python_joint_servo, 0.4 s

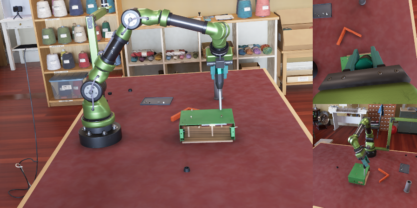R joints 1 30 -6 76 4 95 47, 482 66 221, 0 49 -87, 100 1 0, 36. Camera 380 -1506 680, -9 94 -34, 99 7 -8
arm.servo_j([0.023, 0.524, -0.097, 1.332, 0.071, 1.661, 0.822])
arm.gripper.move(0.036)

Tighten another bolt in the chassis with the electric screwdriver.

arm.servo_j([0.027, 0.515, -0.095, 1.319, 0.061, 1.688, 0.818])
arm.gripper.move(0.026)
